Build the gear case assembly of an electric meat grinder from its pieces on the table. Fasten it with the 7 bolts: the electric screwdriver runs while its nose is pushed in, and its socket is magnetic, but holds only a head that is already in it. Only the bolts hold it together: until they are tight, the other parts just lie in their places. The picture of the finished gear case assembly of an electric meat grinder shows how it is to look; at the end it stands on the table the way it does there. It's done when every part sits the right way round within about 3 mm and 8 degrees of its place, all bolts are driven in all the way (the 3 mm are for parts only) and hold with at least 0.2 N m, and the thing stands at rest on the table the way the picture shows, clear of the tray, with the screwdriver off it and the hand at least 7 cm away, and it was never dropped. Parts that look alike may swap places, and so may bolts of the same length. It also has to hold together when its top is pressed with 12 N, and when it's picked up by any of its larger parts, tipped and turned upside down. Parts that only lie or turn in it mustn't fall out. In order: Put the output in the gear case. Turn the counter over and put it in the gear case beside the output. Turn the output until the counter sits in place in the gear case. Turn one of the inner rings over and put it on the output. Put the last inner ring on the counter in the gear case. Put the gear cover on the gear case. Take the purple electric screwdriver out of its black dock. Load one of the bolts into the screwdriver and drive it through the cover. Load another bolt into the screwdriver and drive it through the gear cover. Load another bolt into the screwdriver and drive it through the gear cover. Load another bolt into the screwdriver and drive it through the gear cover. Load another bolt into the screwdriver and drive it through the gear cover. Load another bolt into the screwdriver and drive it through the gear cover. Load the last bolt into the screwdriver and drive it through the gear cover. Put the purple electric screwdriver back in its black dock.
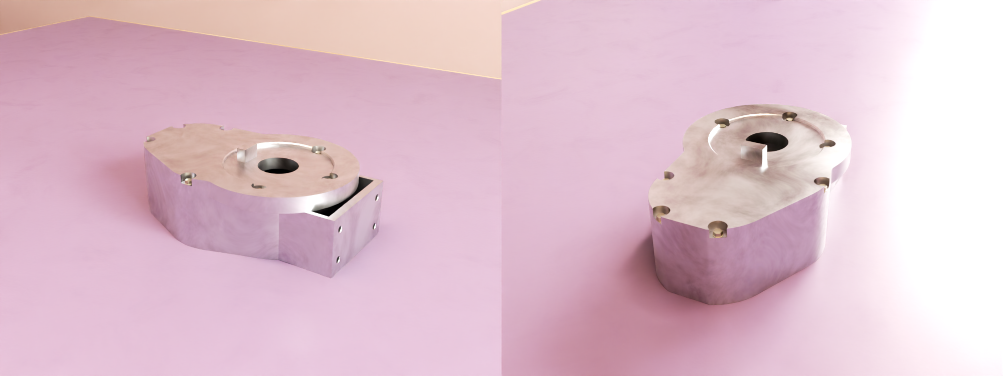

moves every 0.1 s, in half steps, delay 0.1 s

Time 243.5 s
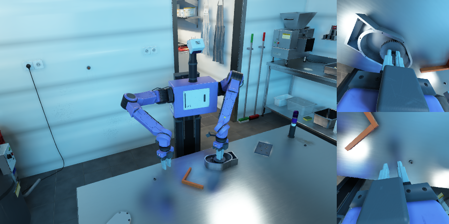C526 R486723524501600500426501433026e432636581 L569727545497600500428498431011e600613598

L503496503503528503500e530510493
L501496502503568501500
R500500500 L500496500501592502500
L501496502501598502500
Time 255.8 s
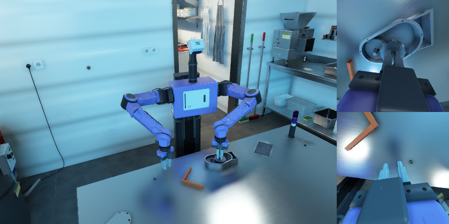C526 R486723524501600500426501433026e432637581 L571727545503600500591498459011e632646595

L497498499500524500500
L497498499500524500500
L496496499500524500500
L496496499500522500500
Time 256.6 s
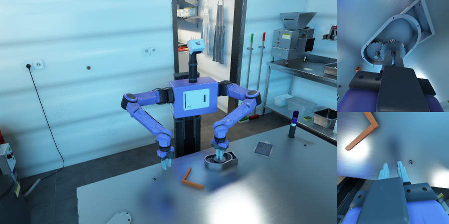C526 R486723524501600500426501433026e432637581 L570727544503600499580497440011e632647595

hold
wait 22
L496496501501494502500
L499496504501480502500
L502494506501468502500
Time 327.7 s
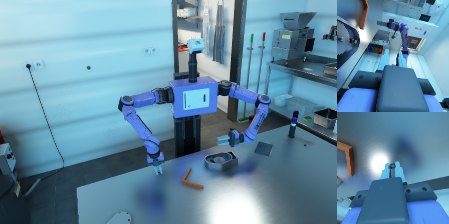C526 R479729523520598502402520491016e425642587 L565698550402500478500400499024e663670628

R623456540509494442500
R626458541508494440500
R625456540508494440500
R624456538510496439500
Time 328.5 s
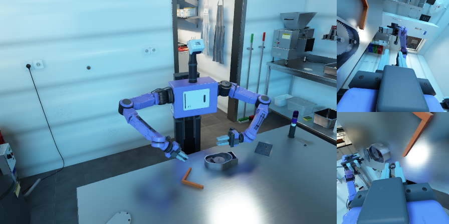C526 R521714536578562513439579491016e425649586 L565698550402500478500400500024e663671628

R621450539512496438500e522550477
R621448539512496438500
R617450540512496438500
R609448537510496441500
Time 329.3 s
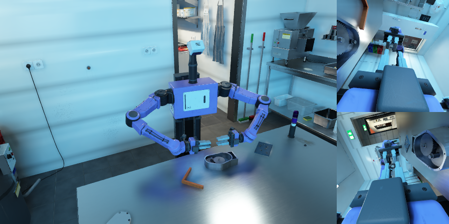C526 R556698547598504521496600500016e436667577 L565698550402500478500400500024e663671628

hold
R505498502
hold
hold
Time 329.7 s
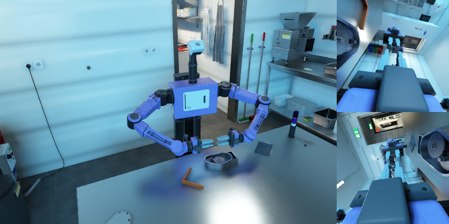C526 R558697547598500521500600501016e437668577 L565698550402500478500400500024e663671628

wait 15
L496500499
L490500497
L481498494
L471496489
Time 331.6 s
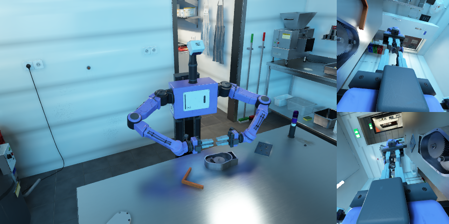C526 R558697547598500521500600501016e437668577 L564698549402500478500400499024e663672627

L467496491
L469498492
L477498496
L486500497
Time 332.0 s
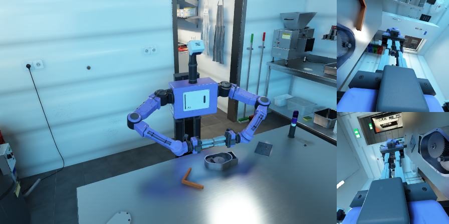C526 R558698547598500521500600501016e437668577 L559697548402500478500400500024e661672624

L493500498
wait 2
L498500501500500500497
hold
L498500501500500500497
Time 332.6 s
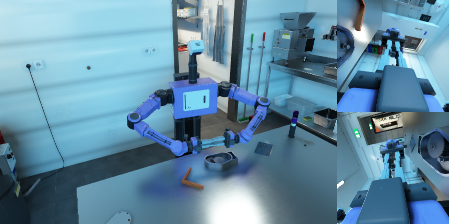C526 R558698547598500521500600501016e437668577 L558697548402500478500400500021e660673623

L498500501500500500497
L498500501500500500497
L498500501500500500497
hold
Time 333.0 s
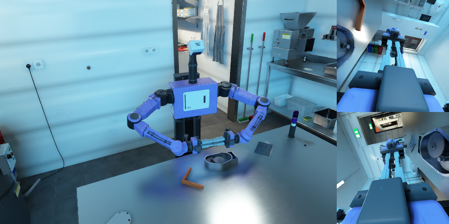C526 R558698547598500521500600501016e437668577 L558697548402500478500400500016e660673623

L498500501500500500497
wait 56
R502500499500500500509
hold
hold
hold
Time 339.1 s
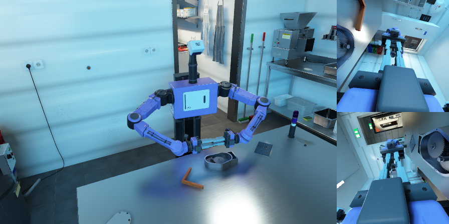C526 R558698547598500521500600501025e437668577 L558697548402500478500400500016e660673623

hold
R496500499 L502498499
R489500498 L507498502
R468502495499500504500 L513500502
R445504490498500511500 L521502505499500498500
R421512486493500528500 L519508506502502489500
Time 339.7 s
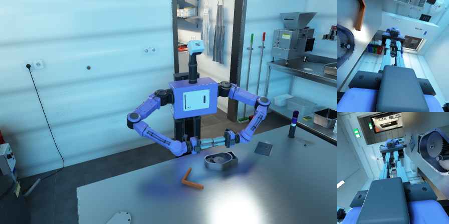C526 R555698547598502521498600501025e435666578 L559697548402500478500400500016e661672624

R402520482489500545500 L515514505503504480500
R388528479487500562500 L506522504506506464500
R379532478482500575500 L497532503510508452500
R373536478481500582500e461434544 L490540502512510440500
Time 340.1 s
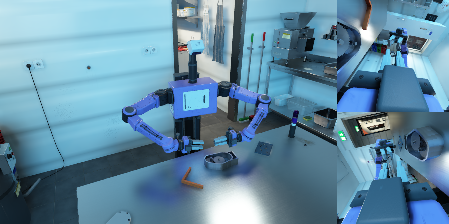C526 R538701544594529520472596495025e426654585 L561700549403514481486401497016e662664623

R367538478480500584500 L487544500512510434500
R363538480480500586500 L489544498511512430500
R362532478481500588500 L490544497508512429500
R360528479481500588500 L494542496508510429500e420380438
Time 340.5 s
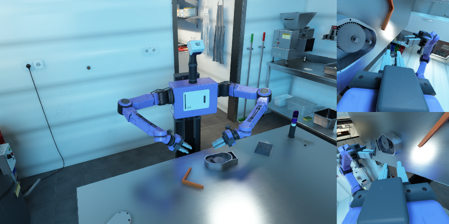C526 R516707542569571515431571485025e421646592 L559708549414550489450414493016e655645613

R358524477481500588500 L495542498506510428500
R362520478481500583500 L495540498506510428500
R372516476481500577500e503480501 L495540498504510428500
R397510480485500563500 L497538497502510429500
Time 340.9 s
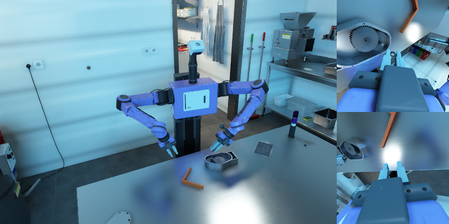C526 R493712539527596506406528480025e420642594 L557715549442581497419441495016e636626603

R424506485489500546500 L499536496502510429500
R456502490493500528500 L499532496501510432500
R479500495 L499526498500510436500
R491500499498500507500 L497520499499508449500
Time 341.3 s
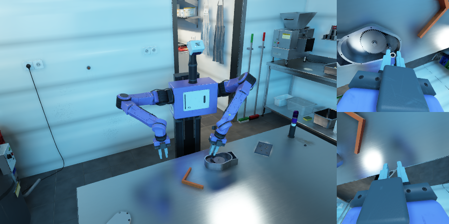C526 R481713536502600500402502479025e421640593 L557721548479598500402479500016e610616598

L497514499500506464500e421498495
L498508501499504479500
hold
hold
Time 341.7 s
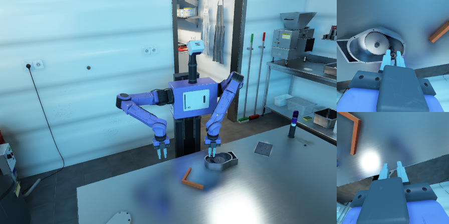C526 R480713536500600500402500479025e421640593 L557724548499600499400499504016e600616598

hold
hold
hold
hold
hold
hold
hold
hold
hold
L500500500
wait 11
L500504500
L503510501502500499500
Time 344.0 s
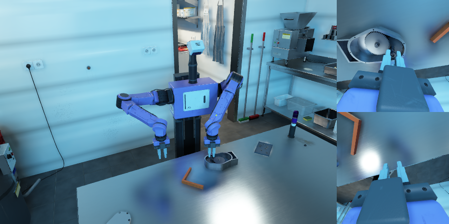C526 R480713536500600500402500479025e421640593 L557724548500600499400500504016e600616598

L503516501
L504516501
L503514501
L503512501
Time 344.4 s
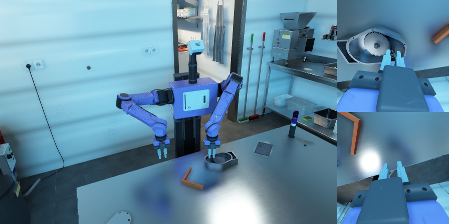C526 R480713536500600500402500479025e421640593 L557726548500600500400500504016e599617597

L501512502
L500510500
L500510500
hold
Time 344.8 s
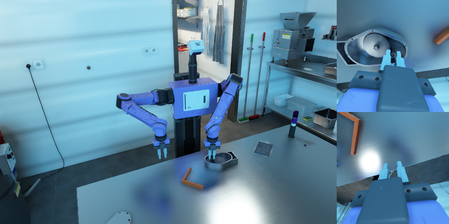C526 R480713536500600500402500479025e421640593 L557728548500600500400500504016e599618596

L498504501
hold
hold
hold
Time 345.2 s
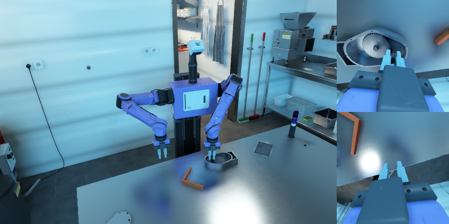C526 R480713536500600500402500479025e421640593 L557729548500600500400500504016e599619596

L500502500
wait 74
L500500500
L500500500500500500509
hold
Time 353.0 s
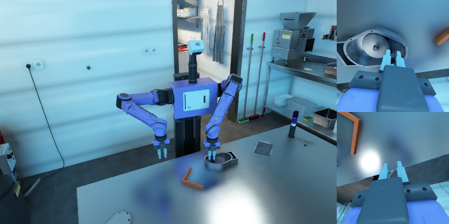C526 R480713536500600500402500479025e421640593 L557729548500600500400500504017e599619596

hold
hold
R495500498500500500507 L500494500
R486502492500502500500 L500488500
R466506483500504500500 L503476501
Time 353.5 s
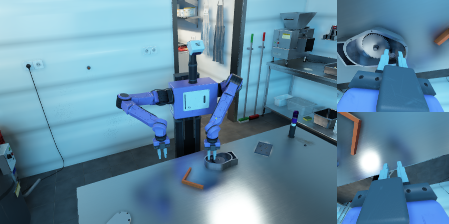C526 R480713536500600500402500479032e421640594 L557728548500600500400500504025e599618596

R444510474500508500500 L507464502
R423514464500510500500 L522456507
R409518454500512500500 L545456511
R399522450500514500500 L573468520
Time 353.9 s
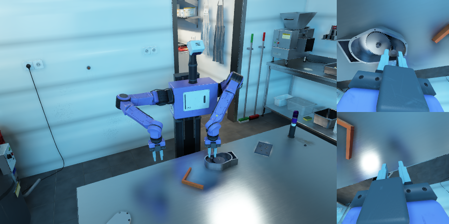C526 R470715531501600500401501484032e419643596 L559722548500600500400500504025e602613599

R394522447500514500500 L597482526e570470530
R392520450500514500500 L612492532
R391516452499514503500 L617496536
R393514452499514503500 L623498538
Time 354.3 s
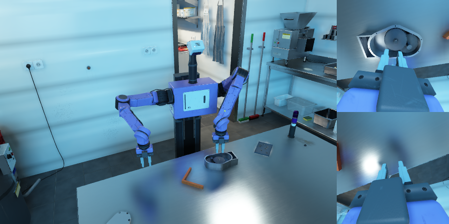C526 R452718522502600501400502492032e418645597 L576719553500600500400500504025e615608605

R393516452499516503500e506508487 L622500536e582484543
R398518454498514501500 L624502536
R404520458500512500500 L624504536
R419516466498510501500 L626504535e577498553
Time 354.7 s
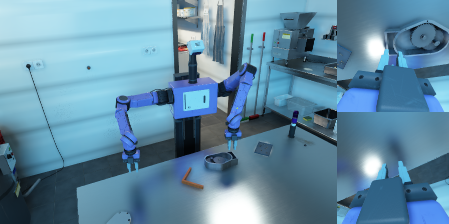C526 R434721514501600500400501501032e419646594 L597719559500600500400500504025e629605613

R441510473498508501500 L626502537
R463506481 L626500537
R482502492 L626498537e570508564
L623498538
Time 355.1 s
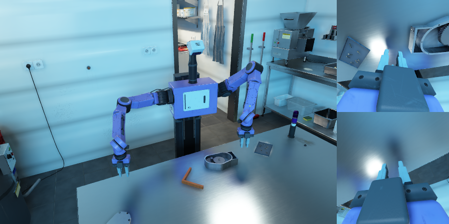C526 R424723510501600500400501505032e421646591 L618719565500600500400500504025e642606623

L623500538
L617500536e555518563
L612502534
L596502529
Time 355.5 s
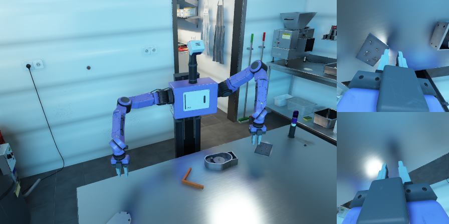C526 R423723510501600500400501505032e421646591 L639719571500600500400500504025e652609634

L572502523
L545500513
R499500498
hold
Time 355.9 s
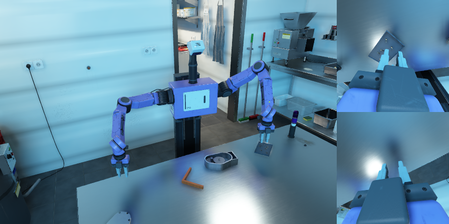C526 R423723510501600499400501505032e421646591 L651719575500600500400500504025e656611639

hold
L502500499
hold
hold
R502500499 L501500502 B500500503
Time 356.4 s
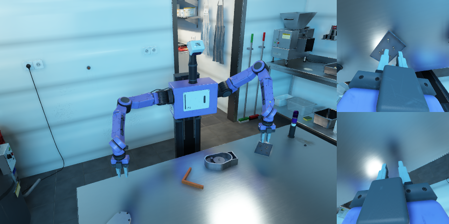C526 R423723510501600499400501505032e421646591 L651719575500600500400500504025e655611639

R509500495 L505500507500498500500 B500500508
R519500487500498500500 L512500515500496500500 B500500515
R531498480501494502500 L516500522500494500500e509500524 B500500522
R540498477501492502500 L520500527500494500500 B500500528
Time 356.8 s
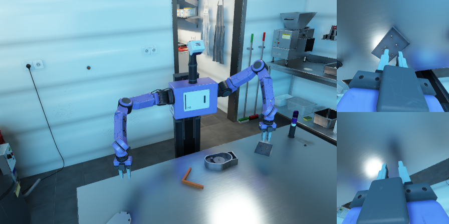C526 R432723503501600500400501500032e426646585 L656719581501600500400501498025e657611646

R542498476500492500500 L522500530500494500500 B500500534
R540500477500494500500 L520500531500494500500 B500500540
R539500479500494500500 L516500532500492500500 B500500546
R541500483500494500500 L514500531 B500500551
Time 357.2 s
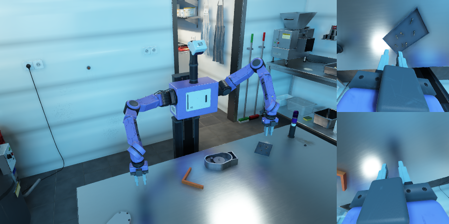C526 R459723489501600500401501484032e441645568 L667719601500600500402500482025e659610665

R539498484500494500500 L513500529500494500500 B500500555
R539498486500494500500 L513500529500494500500 B500500560
R538500488498494501500 L510502528500494500500 B500500565
R537500491498494501500 L508500529500494500500 B500500569
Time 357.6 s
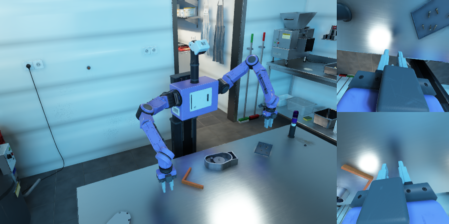C526 R499723476501600500407501463032e465645550 L678719631500600500408500462025e655610691

R535498496500494500500 L506500528500494500500 B500500573
R531498497500494500500 L503500525 B500500576
R528498500 L502500523502496499500 B500500579
R526500501499496498500 L501500519502496499500 B500500580
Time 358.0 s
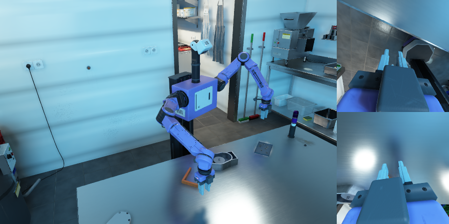C526 R548723473500600501420501440032e497644536 L682719668500600500420500439025e645609720

R522500501 L500500517e494490500 B500500583
R518500502500498500500e510506498 L498498513500498500500 B500500584
R514498503500498500500 L496500512500498500500e494492500 B500500585
R510500505e504504501 L497500510 B500500585
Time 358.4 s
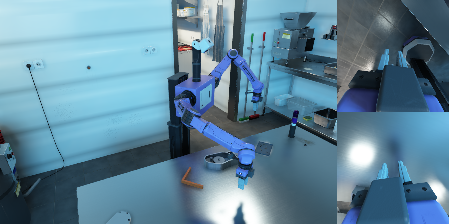C526 R599723483501600501439501421032e533645531 L675719707500600500439501420025e627607745

L496500506500498500500 B500500586
B500500585
L498500501 B500500584
R497500497 L501500497 B500500582
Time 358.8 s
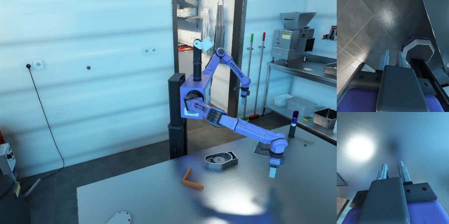C526 R643723505500600501461501408032e568645534 L659719741500600500463500407025e603607765

R494500496 L502500495500502500500 B500500580
R490500491 L506500494 B500500578
R488500490500502500500 L507500491 B500500575
R484498487 L511500490500502500500 B500500571
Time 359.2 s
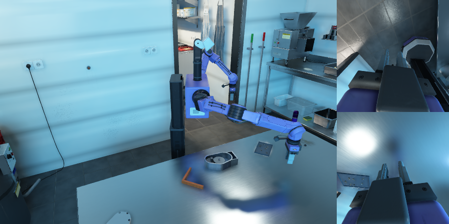C526 R677723533500600501484501401032e596645545 L639720767500600500485500401025e578607778

R483500483500504500500 L512498487500504500500 B500500567
R481500477499504498500 L513498484500504500500e509508495 B500500562
R480500475499506498500 L517498483500506500500 B500500558
R480500473500506500500 L520500484 B500500553
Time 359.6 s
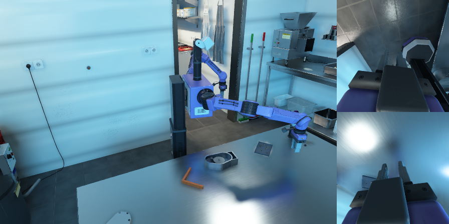C526 R696723559501600501500501400032e615646555 L620720783500600500501500400025e557608783

R481498471500506500500 L522498484500506500500 B500500548
R479500467500506500500 L522500485500506500500 B500500542
R481500464500506500500 L526500484500506500500e516508503 B500500537
R480500463500506500500 L526500484500506500500 B500500531
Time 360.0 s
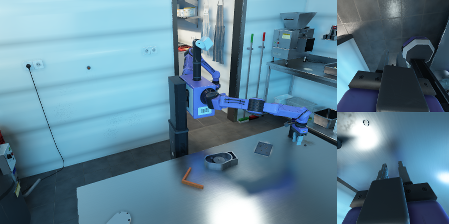C526 R706723575501600501510501400032e625645562 L607719791500600500511500401025e545609785

R479500461500506500500 L530500483500506500500 B500500524
R479500459500506500500 L532500482500506500500 B500500518
R478502457501506502500 L534498481502508499500 B500500512
R478502457501508502500 L531498480500508500500e520506503
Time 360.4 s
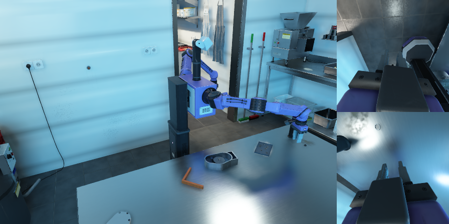C526 R708723578501600501512501401032e627646563 L605719792500600501513501401025e542610785

R478500457500508500500 L530500483499508498500 B508500501
R480500463500506500500 L527500486499506498500 B522500500
R489502476 L524504491 B537500500
R500506489499502503500 L522506496 B545500499
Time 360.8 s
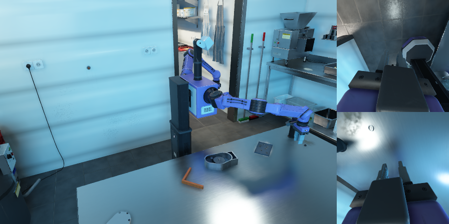C526 R712722575501600501509501400032e632646562 L617719792501600501510501400025e553611788

L513504500 B547500500
B540500500
R495496498 B525500500
B509500502
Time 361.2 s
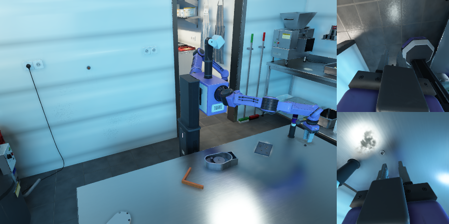C526 R729724580500600501508501400032e647646568 L635720798500600500509500400025e569611794

R498494507 L484496502 B500500512
R510496526501496497500 L474496510500496500500 B499500521
R520498542500494500500 L470500517500494500500 B500500521
R515500531 L486504514
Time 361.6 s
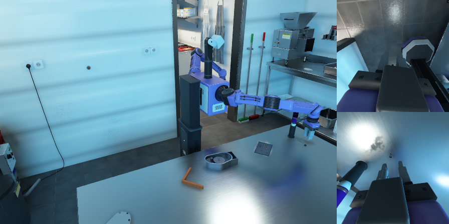C526 R733723591500600501514501401032e654646574 L625719802500600500516500401025e561610794

R501502496500500500500 L506502500500500500500
R485502465500504500500 L520498486500504500500
R484500461502506499500 L522496484502506499500
R488500479 L516498490
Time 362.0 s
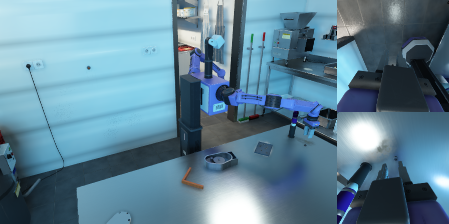C526 R733723589500600501513501401032e653646573 L627719801500600501515501401025e563610794

L508502499500502500500
L503502501
R500498500
hold
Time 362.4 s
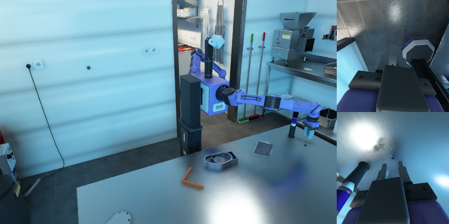C526 R732723589500600501513501401032e652646572 L628719801500600501514501401025e564610794

hold
Le495504504
hold
hold
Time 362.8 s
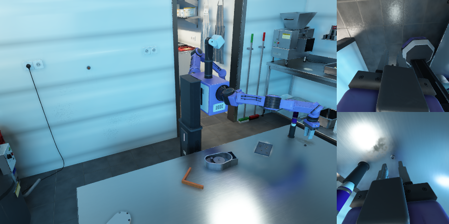C526 R732723588500600501513501401032e652646572 L628719801500600501514500401025e563611794

hold
hold
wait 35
R500502500
R498510501
